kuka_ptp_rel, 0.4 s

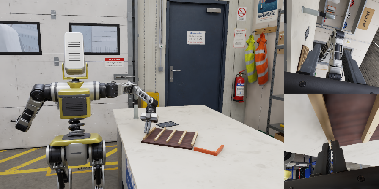R joints 87 32 111 127 -111 -54 64, -79 -436 807, -54 32 -78, -50 -86 -1, 6. L joints 22 29 -11 110 -65 71 35, 399 73 971, 0 -100 0, 0 0 100, 40. Torso joints 311. Base. Camera -1454 -124 1301, 96 -20 -17, -20 -98 0

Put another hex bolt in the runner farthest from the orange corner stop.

R: PTP_REL {A1 -0.19, A2 0.08, A3 0.64, A4 -0.15, A5 0.31, A6 0.33, A7 0.18}
R: GRIP(0.1)
